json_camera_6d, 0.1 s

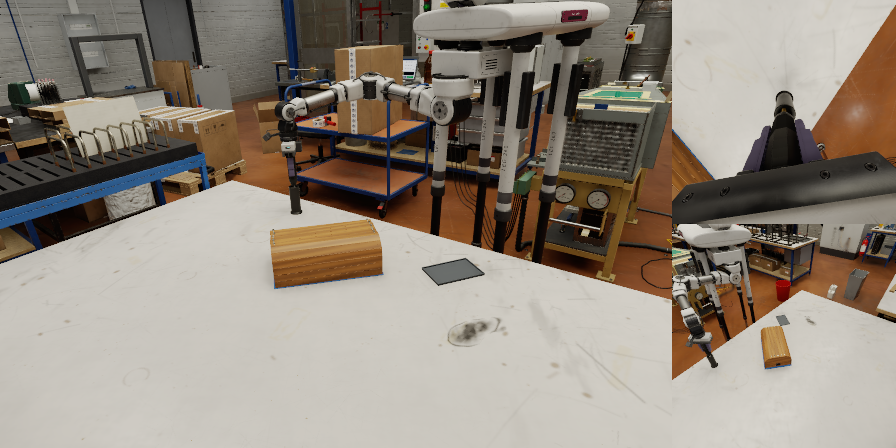R -166 -199 1599, 5 90 43, -1 -43 90, 31. Base. Camera 661, -5 -90 -42
{"arm": {"position": [-0.166, -0.199, 1.599], "rotation": [-0.998, 0.053, 0.016, -0.009, -0.429, 0.903], "gripper": 0.031}, "base": [0.000, 0.000, 0.000]}

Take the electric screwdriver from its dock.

{"arm": {"position": [-0.168, -0.242, 1.579], "rotation": [-0.999, 0.052, 0.016, -0.008, -0.428, 0.904], "gripper": 0.000}, "base": [0.000, 0.000, 0.000]}
